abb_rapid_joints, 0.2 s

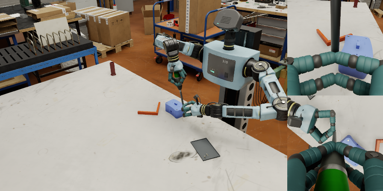R joints 116 27 -91 87 -58 92 -63, 451 -36 264, -6 22 -97, 59 -78 -21, 0, tips 20 -5 125, 19 5 126, -19 10 128, -19 -15 130. L joints 64 56 -83 115 -47 22 -157, 443 -6 106, 16 -94 -29, -98 -17 0, 0, tips 19 4 109, 19 -5 109, -19 -5 109, -19 5 109. Torso joints 568. Base. Camera 1352 833 929, -52 -69 -51, -78 63 -6
T_ROB_R: MoveAbsJ [115.8,26.9,-90.9,87.4,-58.5,92.0,-62.8], vmax, fine, tool0;
T_ROB_R: g_MoveTo 0.0;
T_ROB_R: Set_thumb [20.1,-4.6,125.3];
T_ROB_R: Set_index [18.6,5.5,126.1];
T_ROB_R: Set_middle [-18.6,10.5,128.4];
T_ROB_R: Set_ring [-18.6,-15.4,129.7];
T_ROB_L: MoveAbsJ [63.7,55.9,-83.4,115.2,-47.0,21.9,-157.1], vmax, fine, tool0;
T_ROB_L: g_MoveTo 0.0;
T_ROB_L: Set_thumb [18.6,4.2,108.8];
T_ROB_L: Set_index [18.6,-4.7,108.9];
T_ROB_L: Set_middle [-18.6,-5.4,109.1];
T_ROB_L: Set_ring [-18.6,5.1,109.2];
Set_torso [568.5];
Set_base [0.0,0.0,0.0];

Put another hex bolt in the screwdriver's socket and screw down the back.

T_ROB_R: MoveAbsJ [118.0,27.1,-93.8,87.6,-56.3,90.4,-43.2], vmax, fine, tool0;
T_ROB_R: Set_thumb [18.1,9.6,116.6];
T_ROB_R: Set_index [18.6,-21.7,106.6];
T_ROB_R: Set_middle [-18.6,-22.9,104.2];
T_ROB_R: Set_ring [-18.6,22.1,104.0];
T_ROB_L: MoveAbsJ [63.5,55.9,-83.4,115.1,-47.0,21.9,-157.3], vmax, fine, tool0;
T_ROB_L: Set_thumb [18.6,-1.5,104.4];
T_ROB_L: Set_index [18.6,3.4,102.5];
T_ROB_L: Set_middle [-18.6,3.6,102.2];
T_ROB_L: Set_ring [-18.6,-3.4,102.2];
Set_torso [569.7];
Set_base [0.1,0.0,0.0];
